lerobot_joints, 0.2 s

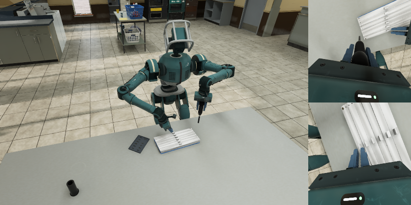R joints 72 56 -88 100 -80 59 -44, 450 -176 65, 0 48 -88, 99 -12 -7, 8. L joints 102 13 -91 79 -79 94 36, 490 16 253, 0 0 -100, -50 -87 0, 35. Torso joints 356. Base. Camera 1366 -572 999, -79 23 -57, 28 96 0
{"right_j1.pos": 71.7, "right_j2.pos": 55.7, "right_j3.pos": -88.5, "right_j4.pos": 100.5, "right_j5.pos": -79.6, "right_j6.pos": 58.8, "right_j7.pos": -44.5, "right_grip.pos": 7, "left_j1.pos": 102.0, "left_j2.pos": 13.1, "left_j3.pos": -90.7, "left_j4.pos": 78.6, "left_j5.pos": -78.8, "left_j6.pos": 94.4, "left_j7.pos": 35.7, "left_grip.pos": 31, "t1.pos": 355.7, "forward.pos": 0.0, "left.pos": 0.0, "turn_left.pos": 0.0}

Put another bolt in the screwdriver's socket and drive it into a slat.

{"right_j1.pos": 73.3, "right_j2.pos": 59.3, "right_j3.pos": -89.6, "right_j4.pos": 99.6, "right_j5.pos": -82.1, "right_j6.pos": 63.3, "right_j7.pos": -38.4, "right_grip.pos": 8, "left_j1.pos": 102.9, "left_j2.pos": 12.6, "left_j3.pos": -90.2, "left_j4.pos": 75.6, "left_j5.pos": -78.4, "left_j6.pos": 95.7, "left_j7.pos": 33.3, "left_grip.pos": 0, "t1.pos": 355.8, "forward.pos": -0.1, "left.pos": -0.2, "turn_left.pos": 0.0}
